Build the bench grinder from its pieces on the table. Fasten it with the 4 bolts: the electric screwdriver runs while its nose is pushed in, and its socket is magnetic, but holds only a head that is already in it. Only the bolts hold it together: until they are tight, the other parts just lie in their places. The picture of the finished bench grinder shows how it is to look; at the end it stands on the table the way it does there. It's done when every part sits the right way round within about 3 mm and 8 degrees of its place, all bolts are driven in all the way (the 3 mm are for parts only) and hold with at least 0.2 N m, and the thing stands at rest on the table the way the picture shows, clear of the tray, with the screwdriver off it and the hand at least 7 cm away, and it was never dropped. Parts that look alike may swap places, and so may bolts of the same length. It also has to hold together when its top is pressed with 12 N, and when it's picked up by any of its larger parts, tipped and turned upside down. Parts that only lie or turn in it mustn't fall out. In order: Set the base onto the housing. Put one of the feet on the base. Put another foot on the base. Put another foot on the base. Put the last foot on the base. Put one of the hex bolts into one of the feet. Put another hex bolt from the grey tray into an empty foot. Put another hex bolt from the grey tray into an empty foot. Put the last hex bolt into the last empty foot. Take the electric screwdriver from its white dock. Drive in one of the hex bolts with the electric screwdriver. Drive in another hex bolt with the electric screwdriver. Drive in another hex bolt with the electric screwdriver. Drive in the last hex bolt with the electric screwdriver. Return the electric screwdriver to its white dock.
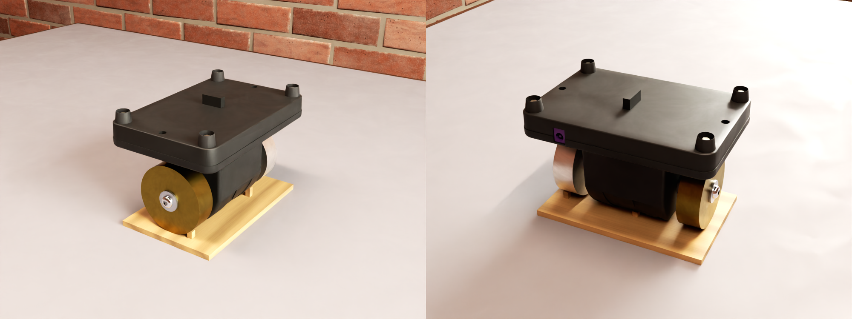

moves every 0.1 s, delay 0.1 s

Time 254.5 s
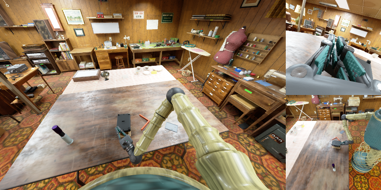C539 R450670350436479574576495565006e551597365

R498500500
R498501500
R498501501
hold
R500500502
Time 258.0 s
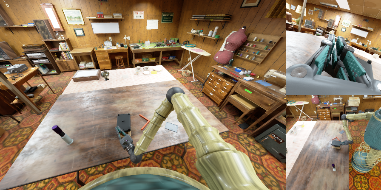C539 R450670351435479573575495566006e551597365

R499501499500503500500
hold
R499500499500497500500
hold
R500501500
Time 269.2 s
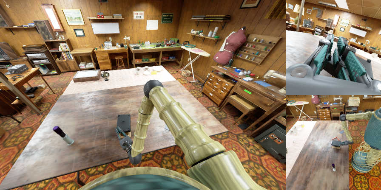C539 R450673351437479574577495564014e515581360

hold
hold
hold
hold
Re494498498
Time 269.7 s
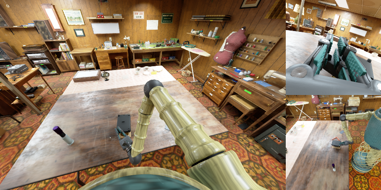C539 R450673351436480574577495564014e515581360

hold
hold
hold
hold
hold
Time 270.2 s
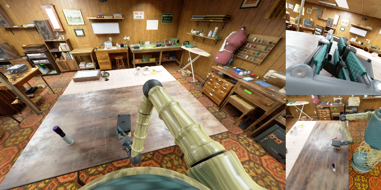C539 R450673351436480574577495564014e513580360

hold
hold
hold
hold
hold
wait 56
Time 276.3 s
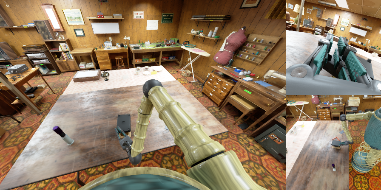C539 R450673351436480574577495564014e513580360

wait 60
R500499499
R502494498e508498502
R503486496499501499500e519494506
R502476495495503496500e536486510
R498472496489506492500e545480511
R489476501483509488500e535474507
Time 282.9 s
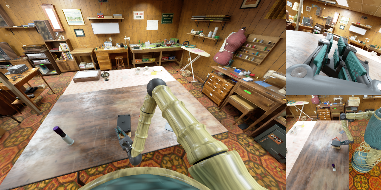C539 R450669349438484577578495562014e522579362

R480492501478510485500
R476504502476511485500
R477512503475511486500e502489498
R478515504475511488500e497489497
R479518503474511489500
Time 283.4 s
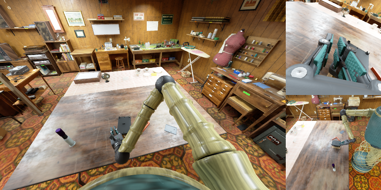C539 R441673350456530585588496547014e532577364

R480523502473511490500
R483524502473510491500e505510500
R486524502472511492500
R488526501473510493500e505518501
R489528500476508495500
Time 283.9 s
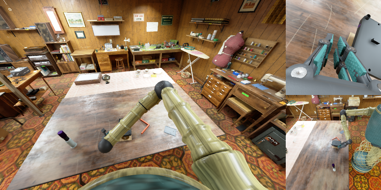C539 R430693352485578561597499526014e531588364

R492526500481507497500e503523502
R497519501489504498500
R500513500495501499500
R500505500
hold
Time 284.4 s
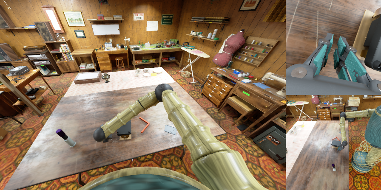C539 R427699352493591541598499518014e531591364

hold
hold
hold
hold
hold
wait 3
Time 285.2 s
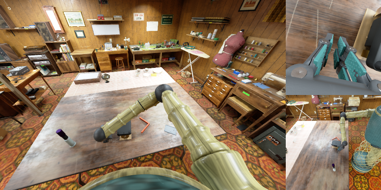C539 R427700352493591541598500518014e531591364

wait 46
R500501502499502500500
R500502505497504500500
R500503508493508499500
R500504510488513499500
R501506511484517500500
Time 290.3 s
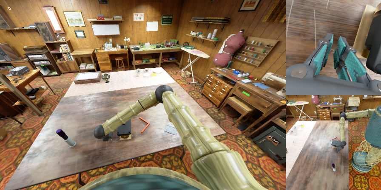C539 R427701355497594534600500509014e532592364

R501509511482519500500
R501510509483519501500e513526498
R501510507485517503500
R501510505489513503500
R500509502493507502500
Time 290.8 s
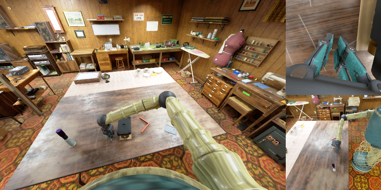C539 R428705360502600504597500476014e538603363

R499507500497503501500
hold
R500500501
hold
hold
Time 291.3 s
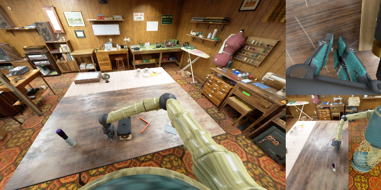C539 R427707360500600500596500471014e540607362

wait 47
R501501499
R502504498499501500500
R502507497
R501508498
R500509499
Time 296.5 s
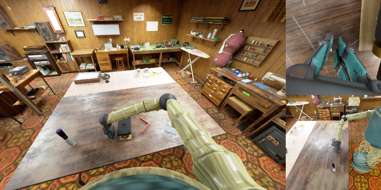C539 R428710359500600499596499470014e540608362

R500509500
R500508500
R499505499
R499503499500500500486
hold
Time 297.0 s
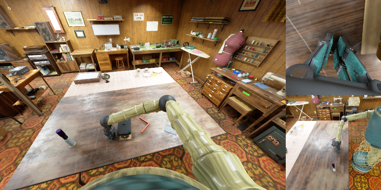C539 R428714359500600499596499471014e539610361

hold
hold
hold
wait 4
Re487469505
hold
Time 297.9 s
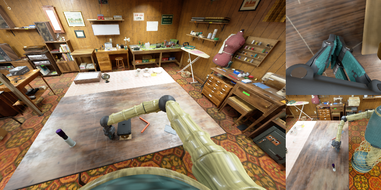C539 R428714359500600499595500470002e537605362

hold
hold
hold
hold
hold
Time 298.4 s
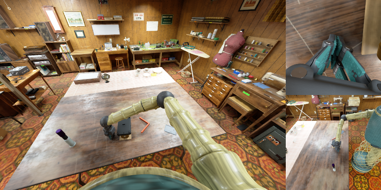C539 R428714359500600499596499470002e536603363

hold
hold
hold
hold
hold
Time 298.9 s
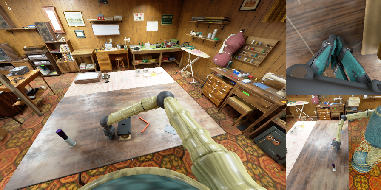C539 R428714359500600499596499470002e536603363

hold
R500498500503499500500
R500497499508499498500
R499495496516499496500
R498493494523500493500
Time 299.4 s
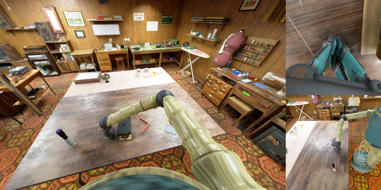C539 R428713358503599512596500472002e531598363

R497493493526500492500
R497495492528500491500e450485489
R497496493529500491500e450497485
R497497493529500491500e460518484
R497498492528500491500e469535483
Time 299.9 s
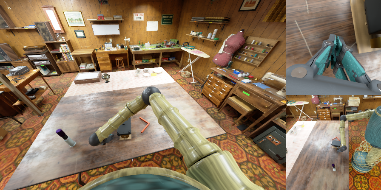C539 R427710355517579558596500472002e509595357

R498501491528501492500e464531479
R498501492525500493500
R498502494518500494500e473516483
R499502496510500497500e490517491
R500501499504500499500
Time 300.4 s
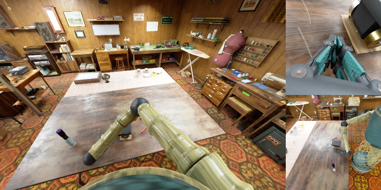C539 R427711352525552582596499471002e496605350

R501500500
hold
hold
hold
hold
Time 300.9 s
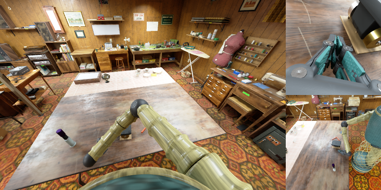C539 R426711352525550583596500472002e495607349

hold
hold
hold
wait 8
R500501500
hold
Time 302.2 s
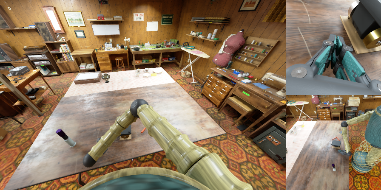C539 R426711352525550583596500472002e495607348

R500502500
R500502500
R500502499
R500502499
R500502500
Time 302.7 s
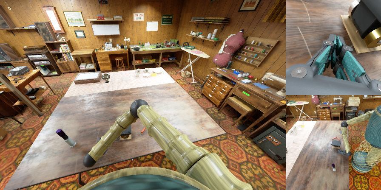C539 R426712352525550583596500472002e494608348

R500500500
hold
hold
hold
hold
hold
